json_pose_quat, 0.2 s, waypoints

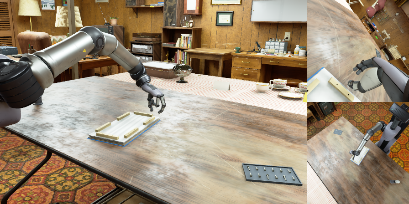R 625 -182 70, 0 0 -100, 16 -99 0, 26, tips 12 20 104, 20 59 106, 6 59 106, -8 34 55. Base. Camera -300 -895 438, 76 59 -27, 62 -78 1
{"arm": {"position": [0.625, -0.182, 0.070], "rotation": [0.001, 0.997, 0.082, 0.000], "gripper": 0.026, "thumb": [0.012, 0.020, 0.104], "index": [0.020, 0.059, 0.106], "middle": [0.006, 0.059, 0.106], "ring": [-0.008, 0.034, 0.055]}, "base": [0.000, 0.000, 0.000]}

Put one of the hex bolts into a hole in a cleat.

{"arm": {"thumb": [0.012, 0.019, 0.104], "middle": [0.005, 0.059, 0.106]}, "base": [0.000, -0.054, 0.002]}
